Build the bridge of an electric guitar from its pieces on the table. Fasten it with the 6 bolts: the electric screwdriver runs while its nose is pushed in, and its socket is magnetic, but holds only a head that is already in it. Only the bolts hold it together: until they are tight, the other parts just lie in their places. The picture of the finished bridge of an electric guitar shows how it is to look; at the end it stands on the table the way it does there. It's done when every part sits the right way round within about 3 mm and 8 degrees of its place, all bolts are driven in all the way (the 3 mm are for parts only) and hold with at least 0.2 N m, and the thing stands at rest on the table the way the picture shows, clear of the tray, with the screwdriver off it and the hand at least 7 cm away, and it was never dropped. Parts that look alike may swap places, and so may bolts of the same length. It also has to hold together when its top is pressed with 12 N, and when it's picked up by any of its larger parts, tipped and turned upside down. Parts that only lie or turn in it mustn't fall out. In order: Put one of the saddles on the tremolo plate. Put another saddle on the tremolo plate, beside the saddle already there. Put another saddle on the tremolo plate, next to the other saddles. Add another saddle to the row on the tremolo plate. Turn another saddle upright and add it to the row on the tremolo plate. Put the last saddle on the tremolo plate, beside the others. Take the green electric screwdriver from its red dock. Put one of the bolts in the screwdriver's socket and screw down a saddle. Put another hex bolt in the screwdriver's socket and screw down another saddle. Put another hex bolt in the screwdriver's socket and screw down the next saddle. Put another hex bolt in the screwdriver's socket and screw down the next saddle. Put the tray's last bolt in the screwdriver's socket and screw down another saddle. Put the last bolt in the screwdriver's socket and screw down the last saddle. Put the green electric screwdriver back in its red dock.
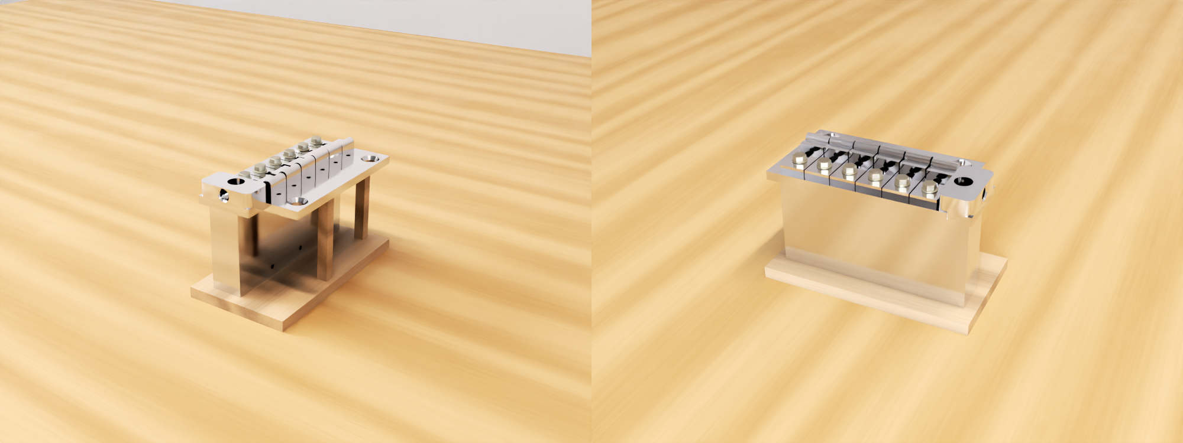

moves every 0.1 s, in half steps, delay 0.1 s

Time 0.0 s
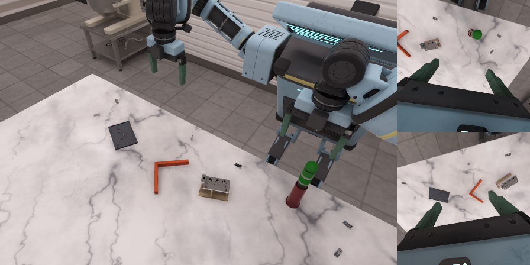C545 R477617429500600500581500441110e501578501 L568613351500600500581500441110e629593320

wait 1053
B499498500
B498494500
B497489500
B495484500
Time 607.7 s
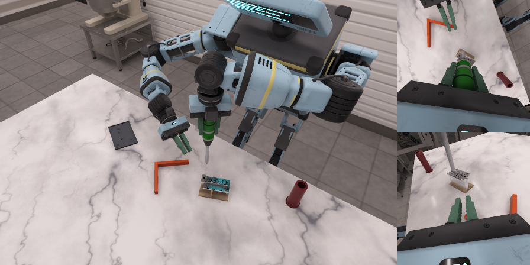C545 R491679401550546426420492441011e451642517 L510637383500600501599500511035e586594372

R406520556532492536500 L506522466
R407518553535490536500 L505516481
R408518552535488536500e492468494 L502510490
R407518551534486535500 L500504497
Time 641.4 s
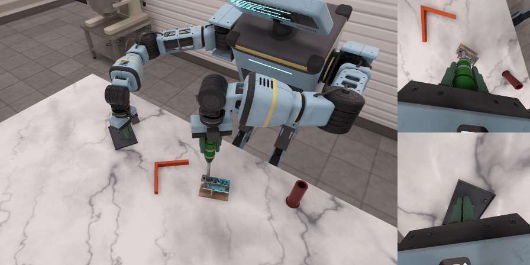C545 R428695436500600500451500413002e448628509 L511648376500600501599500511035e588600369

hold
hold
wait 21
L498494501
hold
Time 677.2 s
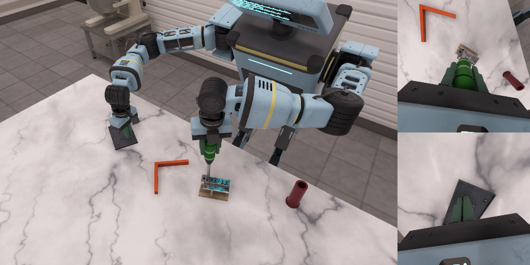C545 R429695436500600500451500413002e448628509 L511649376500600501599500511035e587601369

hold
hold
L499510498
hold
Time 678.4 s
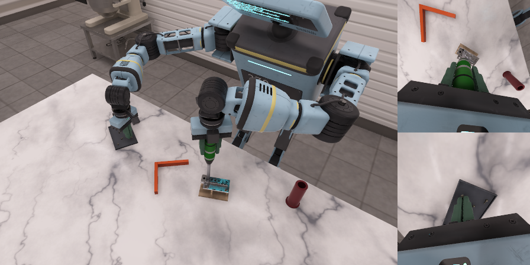C545 R429696436500600500451500413002e448629510 L511650376500600500599500511035e587607368

hold
hold
hold
hold
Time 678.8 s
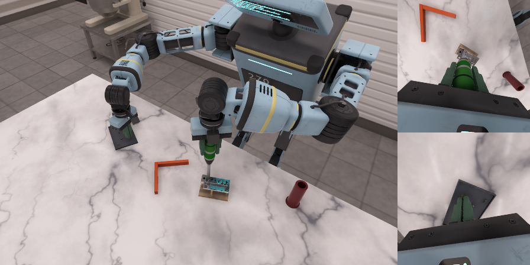C545 R429695436500600500451500413002e448628509 L511650376500600501599500511035e587608368

hold
hold
hold
hold
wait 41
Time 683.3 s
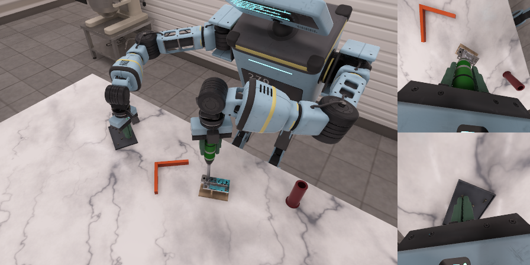C545 R429695436500600500451500413002e448628509 L511650376500600501599500511035e587608368

hold
hold
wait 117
R500496500 L499508498
R503492497499500498500 L499504498
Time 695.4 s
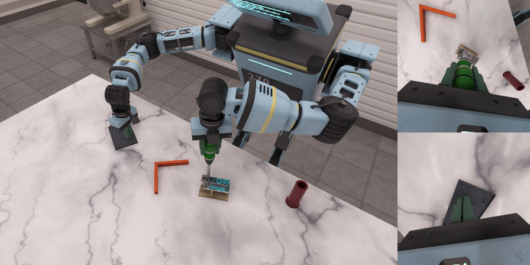C545 R429695436500600500451500413002e448628509 L511650376500600501599500511035e587608368

R516484492493504495500 L499498498
R531480485487506490500 L499492498
R554480474476510481500 L498482501
R575484462468514474500 L498472501
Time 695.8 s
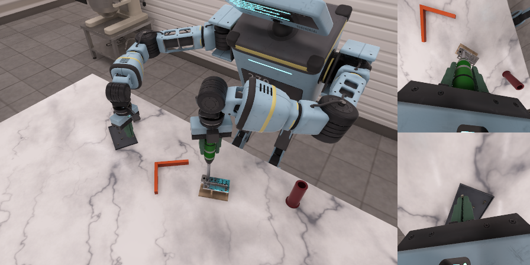C545 R432692434503600495449497414002e448628511 L511649376501600501599499511035e586607368

R588484456463516471500 L496458517
R594484451461516468500e504508533 L495454535
R594484451461516465500 L495456551e490462516
R591484451461516462500 L496464558e491458518
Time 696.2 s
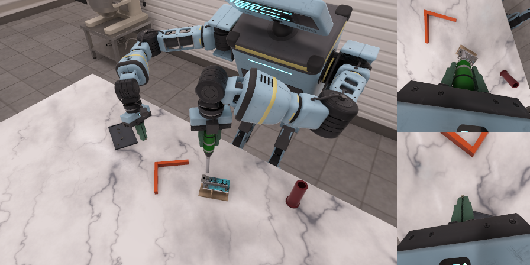C545 R450688425521592468439487422002e449630518 L510641379500600501599500511035e585603370

R593484452463514461500 L495476548
R598484453464512460500 L497484531
R600482449464512460500 L499492514
R601482443464512460500
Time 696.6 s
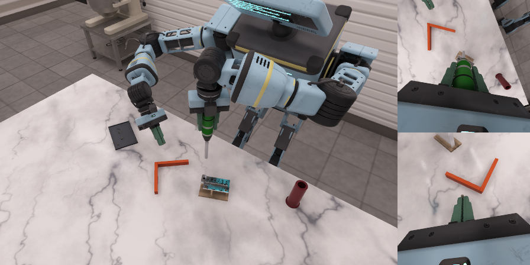C545 R467685416538575445428486432002e450635522 L509636389500600501599500511035e583597373

R602482442466510458500e513548481 L500498500
R600480446466508458500
R591482451469508463500
R581488457475506466500
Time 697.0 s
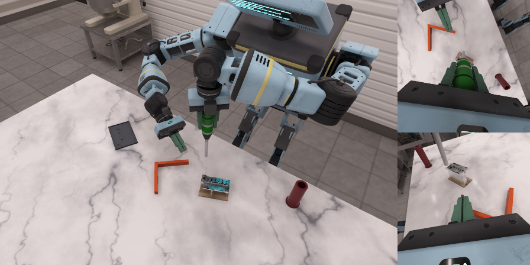C545 R492680402552540425419494441002e453645519 L509635390500600501599500511035e583596373

R563488461481504477500 L500498500
R549490465489502486500
R535492474
R524496482
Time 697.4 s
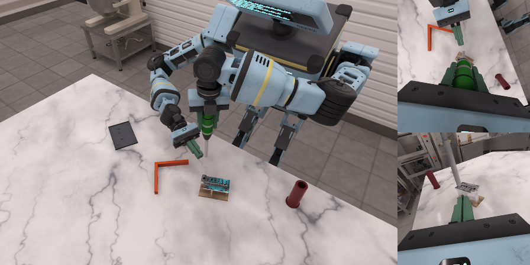C545 R506678393555519419417501444002e458658513 L509636390500600501599500511035e583597373

R512496490
hold
hold
hold
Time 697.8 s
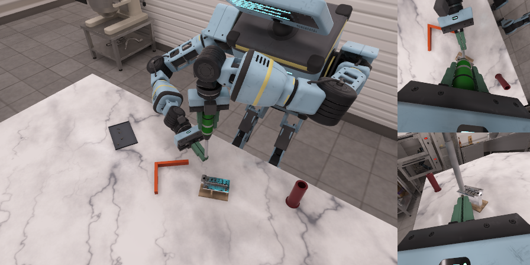C545 R509677391555519419417501444002e458658509 L509636390500600501599500511035e583597373

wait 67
R500496497
R501494494
R501492492
R499494493
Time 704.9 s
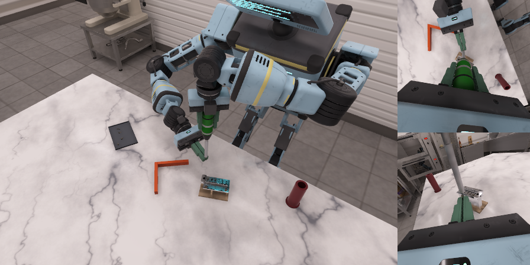C545 R509676390555519419417501444002e458657509 L509636390500600501599500511035e583597373

R500494497
R502494499
hold
R500496500
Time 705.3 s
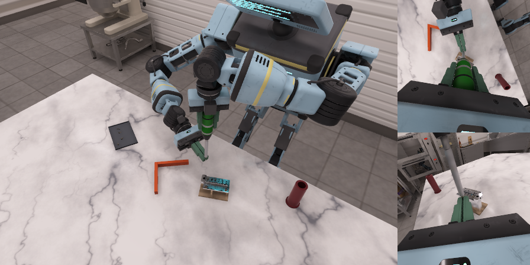C545 R509675389555519419417502444002e457656507 L509636390500600501599500511035e583597373

R498496501
R498494501 L500498500500496500500
R500496500 L500500500500480500500
L499500498500462500500
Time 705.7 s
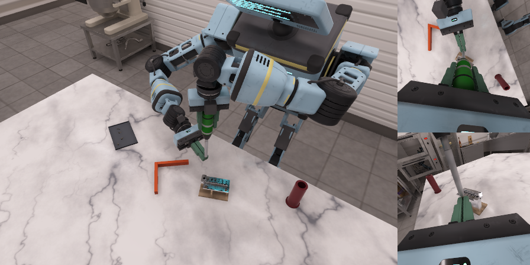C545 R509675389555519419417502444002e457655507 L509635390500600501599500514035e583597373

L499502498500454500500
R500498500499500498500 L500502500500456500500
L500500500500474500500
L500500500
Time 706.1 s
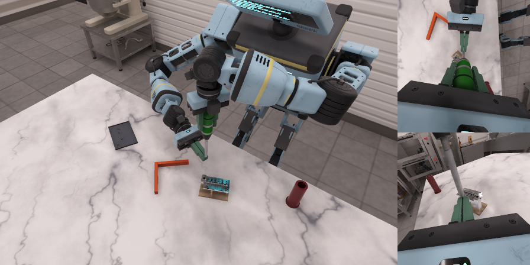C545 R509675389555519419417502444001e457656507 L509635390500600501590500544035e583596373

L500500500500498500500
hold
hold
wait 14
R501498502500500500515
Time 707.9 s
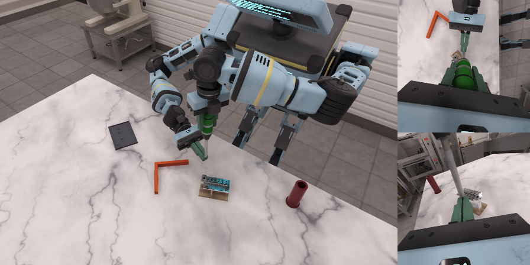C545 R509675389555519419417502444002e457656507 L509635389500600501589500545035e583596373

R501498502500500500507
hold
R500502500
hold
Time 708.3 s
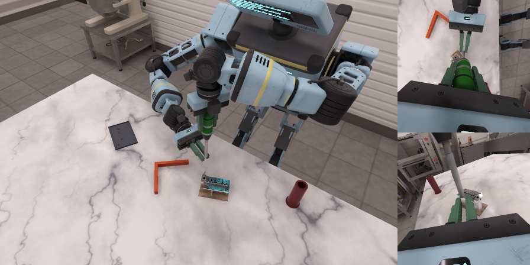C545 R509674389555519419417502444007e457655507 L509636389500600501589499545035e583596373

hold
hold
hold
hold
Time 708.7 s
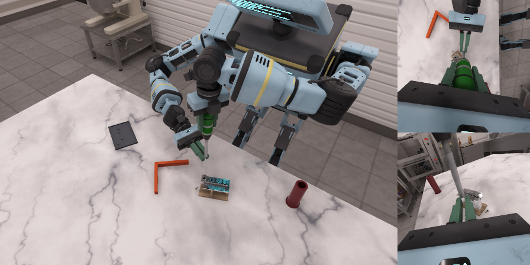C545 R509674389555519419417502444007e457656507 L509636389500600501589500545035e583596373

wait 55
R500502503
R497502505
R495502509498500501500 L500496500
R490502513
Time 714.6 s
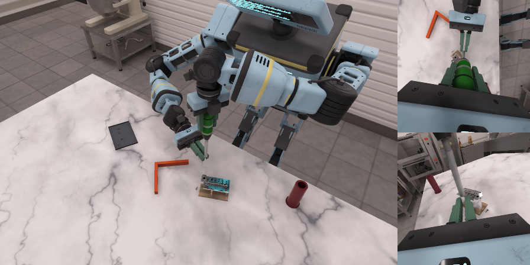C545 R509675390555519419417502444007e457656508 L509636389500600501589500545035e583596373

R483506517496498508500 L502496496
R475508520494496521500 L504496492
R467508522490492535500 L509500482
R459506523484488547500e488478523 L514506470
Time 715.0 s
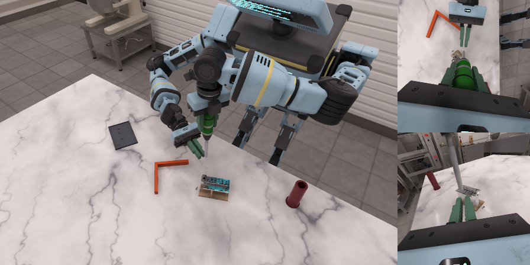C545 R505676393555520419418494443007e457656512 L509635389500600501589500545035e583596373

R455506524482484556500 L518514456
R452504521480480561500 L518520446
R453502518478478562500 L516522450
R454504520481476562500 L515524462
